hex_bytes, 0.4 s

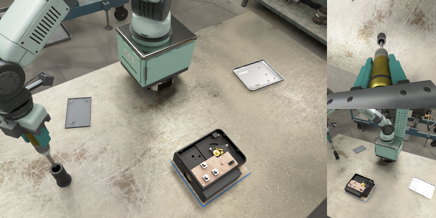R -271 547 306, 0 100 0, 96 0 -27, 33. Camera 829, 6 80 60, 100 -8 0

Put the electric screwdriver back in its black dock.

7FF8008AA800800800C01
